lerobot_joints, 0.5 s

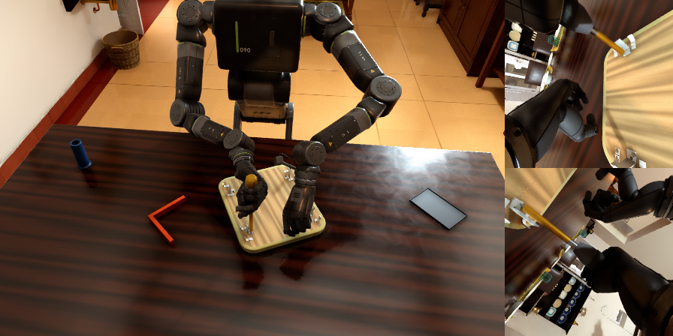R joints 41 3 -47 79 -24 -37 -39, 663 16 187, 94 -34 -9, 33 94 -12, 0, tips 16 54 119, 24 51 124, 5 41 118, -10 37 72, -22 37 70. L joints 68 34 -83 82 38 -52 25, 611 177 64, 17 29 -94, -87 50 0, 13, tips 17 -27 106, 17 -67 108, 6 -43 74, -10 -40 66, -21 -39 60. Torso joints 304. Base. Camera 1301 122 943, -73 -8 -68, -11 99 -1
{"right_j1.pos": 40.7, "right_j2.pos": 3.1, "right_j3.pos": -46.8, "right_j4.pos": 79.1, "right_j5.pos": -24.2, "right_j6.pos": -37.0, "right_j7.pos": -39.3, "right_grip.pos": 0, "right_thumb_x.pos": 16.2, "right_thumb_y.pos": 54.1, "right_thumb_z.pos": 119.0, "right_index_x.pos": 24.0, "right_index_y.pos": 50.9, "right_index_z.pos": 124.5, "right_middle_x.pos": 5.2, "right_middle_y.pos": 40.9, "right_middle_z.pos": 118.3, "right_ring_x.pos": -9.6, "right_ring_y.pos": 37.2, "right_ring_z.pos": 72.4, "right_little_x.pos": -21.5, "right_little_y.pos": 36.6, "right_little_z.pos": 70.5, "left_j1.pos": 68.0, "left_j2.pos": 34.2, "left_j3.pos": -83.2, "left_j4.pos": 81.5, "left_j5.pos": 37.8, "left_j6.pos": -52.3, "left_j7.pos": 25.2, "left_grip.pos": 13, "left_thumb_x.pos": 17.2, "left_thumb_y.pos": -27.5, "left_thumb_z.pos": 106.3, "left_index_x.pos": 17.2, "left_index_y.pos": -66.9, "left_index_z.pos": 107.9, "left_middle_x.pos": 6.4, "left_middle_y.pos": -43.2, "left_middle_z.pos": 74.1, "left_ring_x.pos": -9.8, "left_ring_y.pos": -40.5, "left_ring_z.pos": 66.2, "left_little_x.pos": -21.1, "left_little_y.pos": -39.1, "left_little_z.pos": 59.6, "t1.pos": 303.6, "forward.pos": 0.0, "left.pos": 0.0, "turn_left.pos": 0.0}

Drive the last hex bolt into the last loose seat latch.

{"right_j1.pos": 40.8, "right_j2.pos": 3.1, "right_j3.pos": -46.9, "right_j4.pos": 79.1, "right_j5.pos": -23.7, "right_j6.pos": -37.2, "right_j7.pos": -39.4, "right_grip.pos": 0, "right_thumb_x.pos": 30.2, "right_thumb_y.pos": 80.8, "right_thumb_z.pos": 100.0, "right_index_x.pos": 17.2, "right_index_y.pos": 27.5, "right_index_z.pos": 110.6, "right_middle_x.pos": 4.2, "right_middle_y.pos": 35.3, "right_middle_z.pos": 114.8, "right_ring_x.pos": -9.7, "right_ring_y.pos": 39.4, "right_ring_z.pos": 65.6, "right_little_x.pos": -21.5, "right_little_y.pos": 38.7, "right_little_z.pos": 59.0, "left_j1.pos": 68.0, "left_j2.pos": 34.2, "left_j3.pos": -83.2, "left_j4.pos": 81.6, "left_j5.pos": 37.8, "left_j6.pos": -52.4, "left_j7.pos": 25.2, "left_grip.pos": 13, "left_thumb_x.pos": 17.1, "left_thumb_y.pos": -27.7, "left_thumb_z.pos": 106.7, "left_index_x.pos": 17.1, "left_index_y.pos": -66.8, "left_index_z.pos": 108.0, "left_middle_x.pos": 6.3, "left_middle_y.pos": -43.3, "left_middle_z.pos": 74.3, "left_ring_x.pos": -9.8, "left_ring_y.pos": -40.5, "left_ring_z.pos": 66.3, "left_little_x.pos": -21.3, "left_little_y.pos": -39.5, "left_little_z.pos": 59.0, "t1.pos": 303.6, "forward.pos": 0.0, "left.pos": 0.0, "turn_left.pos": 0.0}
